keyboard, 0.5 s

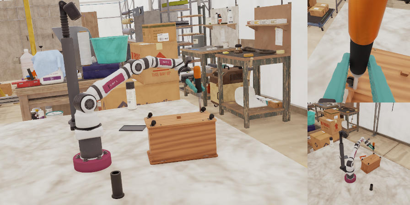R 189 324 1608, 32 42 -85, -94 2 -34, 29. Camera 608, -2 22 97, 100 8 0

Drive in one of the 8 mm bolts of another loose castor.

> a1 r7 w1 x29
